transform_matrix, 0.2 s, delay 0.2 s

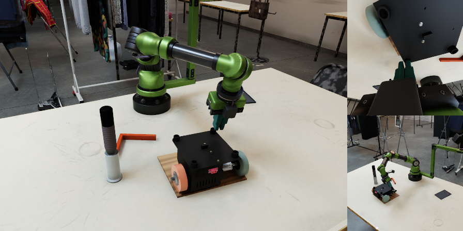R 445 29 137, -31 9 -95, -27 -96 0, 6. Camera 999 -427 557, -77 42 -49, 47 88 2
matrix: 0.910 -0.271 -0.314 0.445 -0.256 -0.962 0.089 0.029 -0.326 -0.001 -0.945 0.137; gripper: 0.006

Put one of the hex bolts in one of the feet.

matrix: 0.906 -0.279 -0.318 0.446 -0.260 -0.960 0.103 0.023 -0.334 -0.011 -0.942 0.137; gripper: 0.000
